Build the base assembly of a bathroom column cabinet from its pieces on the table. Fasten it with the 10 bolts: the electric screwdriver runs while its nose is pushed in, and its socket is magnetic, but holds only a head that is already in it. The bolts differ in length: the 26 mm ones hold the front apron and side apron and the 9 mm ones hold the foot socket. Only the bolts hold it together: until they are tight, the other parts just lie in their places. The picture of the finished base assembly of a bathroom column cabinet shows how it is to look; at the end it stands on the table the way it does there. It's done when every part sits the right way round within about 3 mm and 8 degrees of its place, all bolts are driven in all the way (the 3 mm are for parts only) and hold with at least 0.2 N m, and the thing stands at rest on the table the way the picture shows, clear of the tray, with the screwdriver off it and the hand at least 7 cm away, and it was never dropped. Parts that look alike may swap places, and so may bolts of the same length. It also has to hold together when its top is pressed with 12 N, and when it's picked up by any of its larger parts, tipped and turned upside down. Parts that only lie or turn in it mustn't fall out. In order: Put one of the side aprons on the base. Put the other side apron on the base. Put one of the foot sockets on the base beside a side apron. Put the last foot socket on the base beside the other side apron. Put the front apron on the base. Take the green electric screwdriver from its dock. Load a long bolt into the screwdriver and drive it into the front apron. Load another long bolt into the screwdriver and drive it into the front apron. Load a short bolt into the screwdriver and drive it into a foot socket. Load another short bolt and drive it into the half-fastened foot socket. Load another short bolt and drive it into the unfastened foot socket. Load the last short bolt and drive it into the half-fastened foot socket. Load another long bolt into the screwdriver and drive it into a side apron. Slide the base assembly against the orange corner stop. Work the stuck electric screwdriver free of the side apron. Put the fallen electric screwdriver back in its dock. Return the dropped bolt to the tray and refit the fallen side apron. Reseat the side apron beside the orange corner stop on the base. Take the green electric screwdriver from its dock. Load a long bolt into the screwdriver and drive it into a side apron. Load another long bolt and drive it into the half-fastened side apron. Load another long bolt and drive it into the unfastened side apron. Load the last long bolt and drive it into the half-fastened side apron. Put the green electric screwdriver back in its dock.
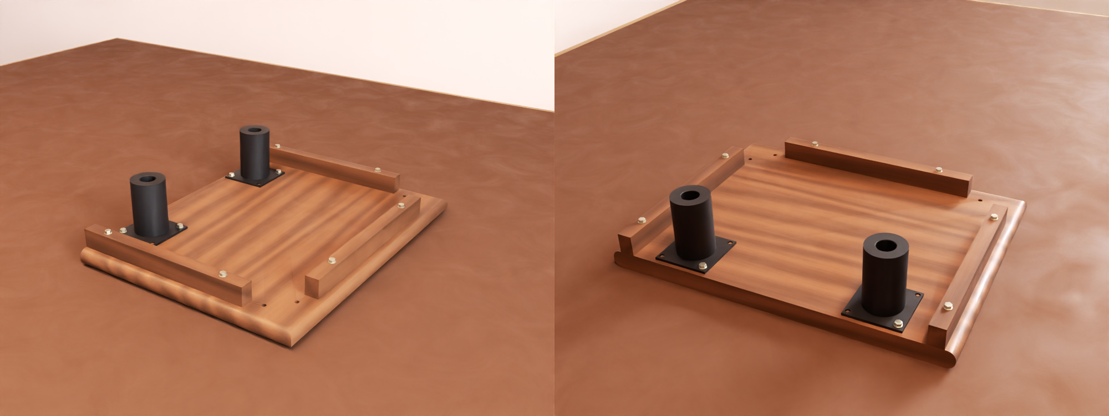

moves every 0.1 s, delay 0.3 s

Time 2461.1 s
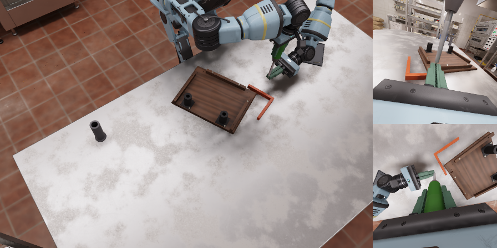C561 R593742464497600504419500442033e520697446 L593780463419507442442499581002e658728552

R499508500e499500499
R499510500
R499508500
hold
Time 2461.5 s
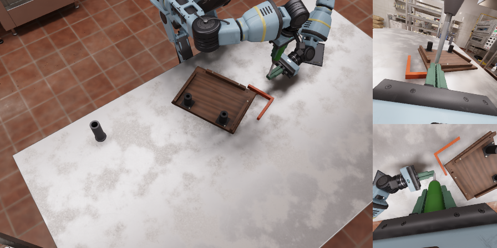C561 R593744463497600505419501442033e520697446 L593781463419508442442499581000e658729552

R499503500
R499500500
R499500500
R500501501
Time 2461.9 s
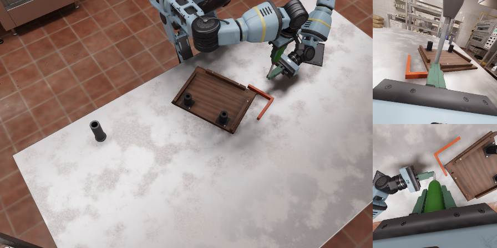C561 R593744463498600504419500442033e519697445 L593781464419509442442499581000e658729553

R500499500500500500500 L500500500500500500500
hold
hold
hold
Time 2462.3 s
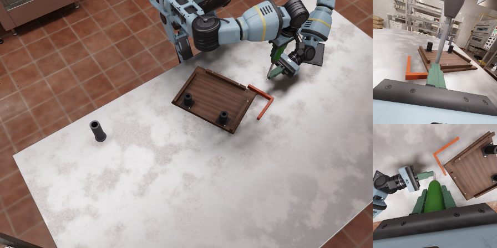C561 R593743463496600504419499442033e520696446 L593780463419508442442499581000e658729552

hold
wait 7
L500499500500500500514
R500499499
R500498499 L501499501
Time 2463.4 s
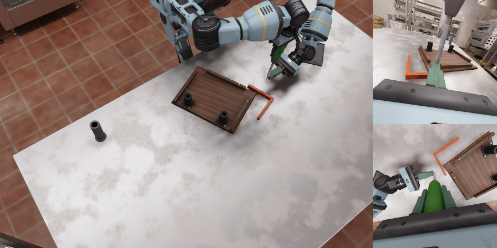C561 R593743463496600504419499442033e520697446 L593780463419509442442499581000e658729553

L505500504
R499498499 L510500508
R495496497 L515500511
R490495492 L515500512
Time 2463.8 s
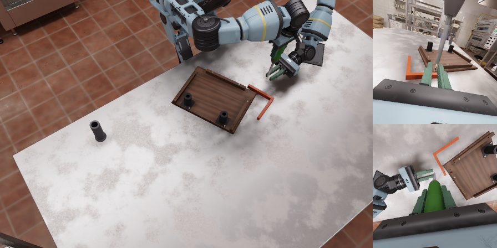C561 R593743463497600504419499442033e520696446 L594780463419509442442499581014e659728553

R484496483 L511500509
R479498476 L504499503500500500505
R474500469 L497499495500499500500
R472502464 L490498486500498500518
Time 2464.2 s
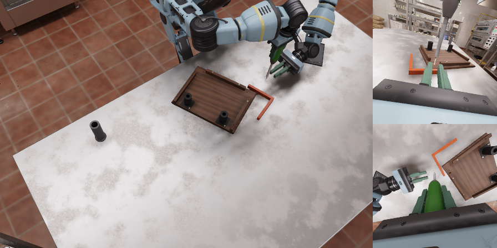C561 R590742460497600503419499442033e515696444 L600780468419509442442499581014e661726558

R473502460 L482496476501497499500
R474502458 L475494468502495498525
R473501458 L470494464502494498500
R471500459e475500496 L468494462502493498530
